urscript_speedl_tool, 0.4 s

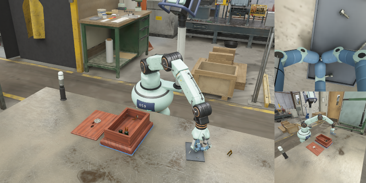R 363 904 1077, 7 100 -4, -88 8 47, 5, tips 0 -11 132, 10 6 133, -8 5 130. Base. Camera 907, 1 45 89, 100 -2 0

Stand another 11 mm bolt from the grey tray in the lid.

speedl(in_tool([0.001, 0.000, 0.002, 0.00, 0.00, 0.00]), a=5)
rq_move(255)
set_thumb([0.000, 0.011, 0.000])
set_index([-0.007, -0.004, -0.001])
set_middle([0.008, -0.005, 0.002])
set_base([0.000, 0.000, 0.000])
